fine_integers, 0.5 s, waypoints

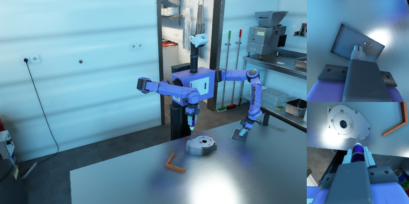R 391 -272 212, 0 0 -100, 22 -98 0, 35. L 480 135 19, -23 -25 -94, -73 68 -1, 2. Base. Camera 1367 -1051 964, -81 41 -43, 47 88 -5
39127,-27162,21219,-31214,-3430,27,3502,48017,13526,1904,11269,-25841,2058,164,0,0,0

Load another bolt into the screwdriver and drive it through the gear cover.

39051,-27314,21057,-31183,-3420,18,2503,48002,13542,1797,11247,-25836,2066,0,1,-1,-4
